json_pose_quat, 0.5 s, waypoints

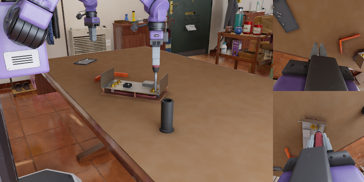R 523 -262 922, 0 0 -100, -53 -85 0, 28. L 469 331 944, 0 -1 -100, 20 -98 1, 9. Base. Camera -7 -1072 1155, 45 82 -35, 88 -48 -2
{"right": {"position": [0.523, -0.262, 0.922], "rotation": [0.000, -0.961, 0.276, 0.001], "gripper": 0.028}, "left": {"position": [0.469, 0.331, 0.944], "rotation": [0.003, 0.995, 0.102, 0.001], "gripper": 0.009}, "base": [0.000, 0.000, 0.000]}

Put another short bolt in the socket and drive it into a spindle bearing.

{"right": {"position": [0.523, -0.262, 0.915], "rotation": [0.002, -0.960, 0.281, 0.000], "gripper": 0.000}, "left": {"position": [0.470, 0.330, 0.943], "rotation": [0.003, 0.995, 0.102, 0.000], "gripper": 0.010}}
